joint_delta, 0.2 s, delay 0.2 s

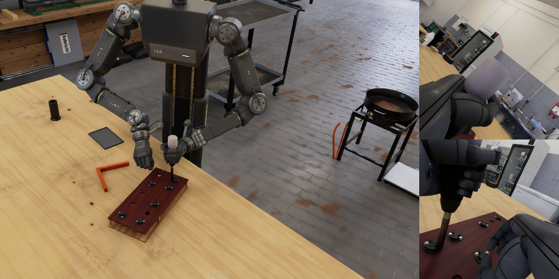R joints 30 26 -73 98 -7 -44 84, 469 36 848, 16 41 -90, 96 15 24, 2, tips 14 29 90, 15 50 92, 5 37 62, -8 34 55, -18 33 50. L joints 4 31 -46 97 -107 -29 -141, 491 65 954, 51 -86 6, -85 -51 -14, 0, tips 30 -55 86, 17 -31 59, 5 -29 58, -8 -26 55, -18 -25 53. Torso joints 817. Base. Camera 1541 431 1787, -81 -14 -57, -22 97 8

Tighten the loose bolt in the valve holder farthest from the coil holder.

Rt501500500i500500500m499500500r500500500l500500500 L502499495495495493511500t498496497i502492487m501492489r499491488l500491487 B500500500
